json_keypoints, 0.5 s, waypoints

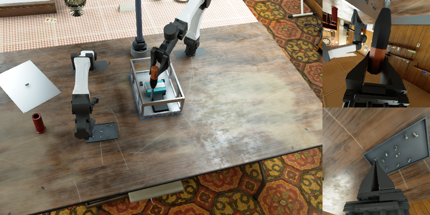R 491 -369 784, -4 2 -100, 39 92 0, 2. L 388 -37 977, 67 -67 -32, 71 71 0, 34. Camera 1401 -410 2071, -58 25 -78, 29 95 9
{"right": {"points": [495.6, -371.2, 903.6, 487.0, -379.2, 783.7, 495.7, -359.0, 783.8]}, "left": {"points": [307.5, 43.5, 1014.7, 407.1, -17.9, 976.9, 369.1, -56.0, 977.0]}}

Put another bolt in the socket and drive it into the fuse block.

{"right": {"points": [450.4, -352.3, 924.9, 434.1, -317.7, 810.8, 447.7, -303.7, 814.8]}, "left": {"points": [257.6, 24.0, 1079.8, 355.5, -48.4, 1072.9, 323.6, -78.4, 1075.2]}}
